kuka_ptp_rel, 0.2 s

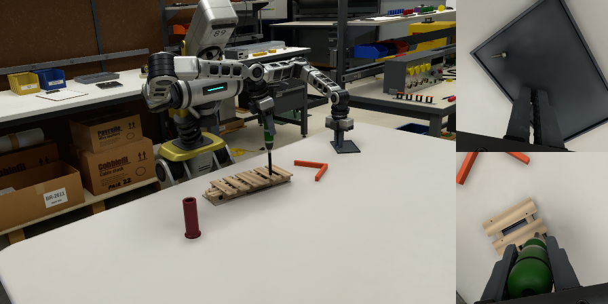R joints 120 24 -107 105 -67 65 11, 408 -3 973, 11 24 -97, 91 -42 1, 31. L joints 55 91 -74 104 86 -71 -74, 332 476 775, 0 0 -100, 100 5 0, 6. Torso joints 325. Base. Camera 1396 -961 1398, -74 58 -34, 63 77 -7

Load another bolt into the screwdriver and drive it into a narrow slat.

R: GRIP(21.1)
L: GRIP(0.0)
